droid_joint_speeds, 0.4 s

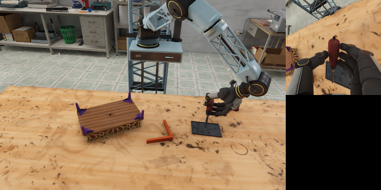R joints -18 59 35 86 -27 85 -15, 515 370 88, -44 -45 -78, 8 84 -53, 29, tips 0 -27 175, 30 25 177, 0 26 177, -30 24 178. Torso joints 480. Camera 1359 60 702, -83 -6 -56, -8 100 2

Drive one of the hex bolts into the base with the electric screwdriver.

[0.29, -0.12, 0.07, 0.11, 0.28, 0.11, -0.11, 0.90, 0.000, 0.000, 0.000, 0.000, 0.000, 0.000, 0.000, 0.000, 0.000, 0.000, 0.000, 0.000, 0.000]
